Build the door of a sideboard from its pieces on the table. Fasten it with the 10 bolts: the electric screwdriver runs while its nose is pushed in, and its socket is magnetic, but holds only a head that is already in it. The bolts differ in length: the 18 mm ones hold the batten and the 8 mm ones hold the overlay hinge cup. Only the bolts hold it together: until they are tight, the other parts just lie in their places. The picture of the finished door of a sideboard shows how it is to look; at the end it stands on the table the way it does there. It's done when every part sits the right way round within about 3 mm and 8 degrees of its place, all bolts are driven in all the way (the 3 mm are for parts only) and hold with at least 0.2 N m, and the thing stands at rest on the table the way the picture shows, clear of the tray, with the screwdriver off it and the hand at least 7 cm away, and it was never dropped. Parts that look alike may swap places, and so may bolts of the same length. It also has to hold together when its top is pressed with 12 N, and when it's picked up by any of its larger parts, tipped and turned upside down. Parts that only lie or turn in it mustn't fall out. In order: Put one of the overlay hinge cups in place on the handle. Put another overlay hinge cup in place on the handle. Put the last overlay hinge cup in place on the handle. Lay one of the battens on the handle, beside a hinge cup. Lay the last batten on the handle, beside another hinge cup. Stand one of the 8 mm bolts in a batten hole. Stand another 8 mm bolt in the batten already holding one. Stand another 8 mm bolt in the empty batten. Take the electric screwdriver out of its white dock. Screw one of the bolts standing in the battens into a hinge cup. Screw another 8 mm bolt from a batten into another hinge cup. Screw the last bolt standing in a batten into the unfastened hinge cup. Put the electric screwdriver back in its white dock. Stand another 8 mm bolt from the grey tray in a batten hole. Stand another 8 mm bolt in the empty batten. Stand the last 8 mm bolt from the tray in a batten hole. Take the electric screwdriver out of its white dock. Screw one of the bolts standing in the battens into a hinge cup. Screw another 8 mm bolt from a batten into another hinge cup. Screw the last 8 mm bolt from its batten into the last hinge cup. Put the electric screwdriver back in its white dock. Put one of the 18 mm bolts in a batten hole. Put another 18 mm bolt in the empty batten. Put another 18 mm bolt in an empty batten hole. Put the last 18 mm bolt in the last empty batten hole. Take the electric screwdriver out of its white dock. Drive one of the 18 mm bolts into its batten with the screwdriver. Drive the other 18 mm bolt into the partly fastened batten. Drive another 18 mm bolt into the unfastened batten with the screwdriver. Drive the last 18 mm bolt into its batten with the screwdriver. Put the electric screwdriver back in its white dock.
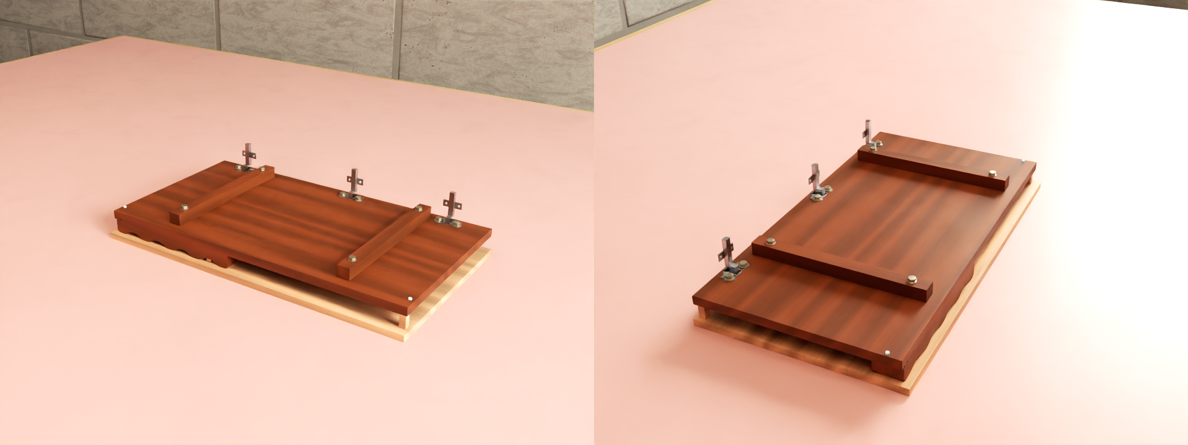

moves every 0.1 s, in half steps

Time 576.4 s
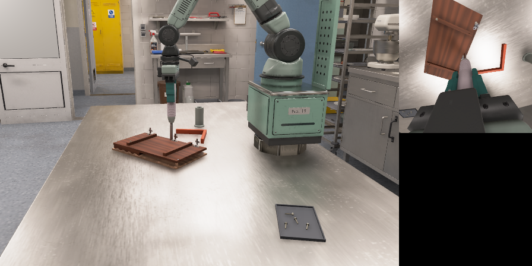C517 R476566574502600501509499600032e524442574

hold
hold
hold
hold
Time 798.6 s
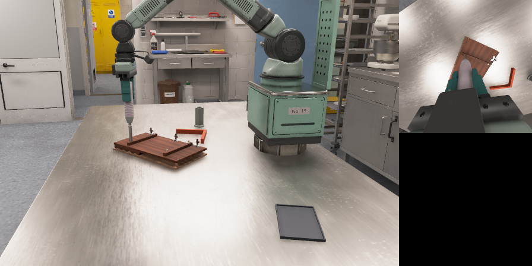C517 R439563560502600500508499600032e506460566

hold
hold
hold
R500506500
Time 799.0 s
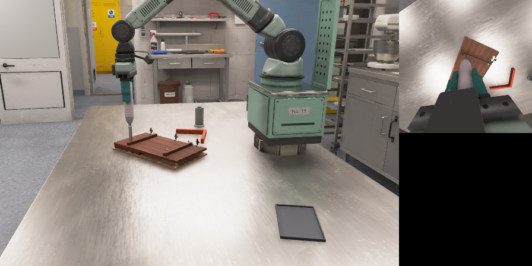C517 R439563560502600501508499600032e506460566

hold
hold
hold
hold
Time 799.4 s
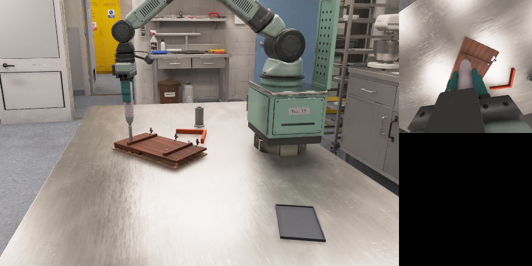C517 R439563560502600501508499600032e506460566

hold
hold
Re497500514
R500502500
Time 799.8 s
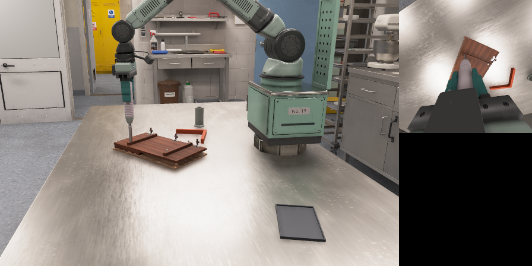C517 R439563560502600501508499600032e506460567

R500500500
R500498500
hold
R500504500
